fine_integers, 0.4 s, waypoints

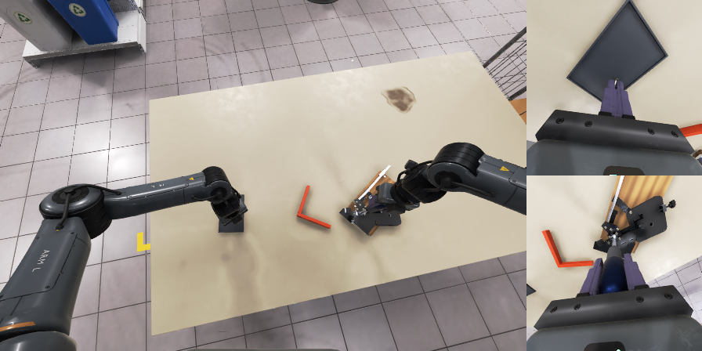R 379 -367 181, 1 -1 -100, -26 -97 0, 35. L 366 102 33, -1 -3 -100, 57 -82 2, 2. Base. Head 0 69. Camera 216 0 856, 36 0 -93, 0 -100 0
37858,-36739,18093,31111,-4090,195,3519,36593,10206,3347,29730,9387,-326,211,0,0,0,8,12015

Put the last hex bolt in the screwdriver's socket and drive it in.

37816,-36729,17605,31101,-4084,252,0,37440,9261,5619,28182,3286,312,428,1,6,1,21,12015
